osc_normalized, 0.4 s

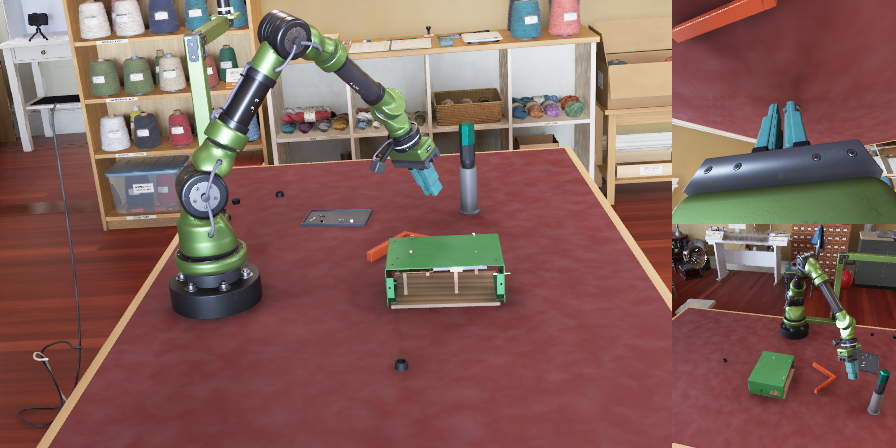R 415 320 93, 37 26 -89, -74 66 -11, 11. Camera 380 -1506 680, -9 94 -34, 99 7 -8

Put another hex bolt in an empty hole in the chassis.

[-0.498, 0.312, 0.000, 0.009, 0.398, -0.529, 0.77]
